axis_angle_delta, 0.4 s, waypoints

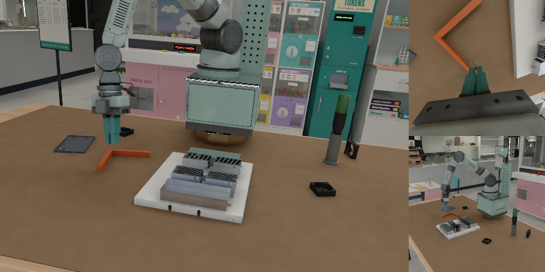R 395 -255 93, 15 11 -98, 19 97 14, 6. Camera 1210 152 428, -93 -17 -33, -20 98 7

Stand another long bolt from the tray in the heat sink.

position: 0.7 9.2 1.5; rotation: -0.01 -0.14 0.99 35.8; gripper: 0.3
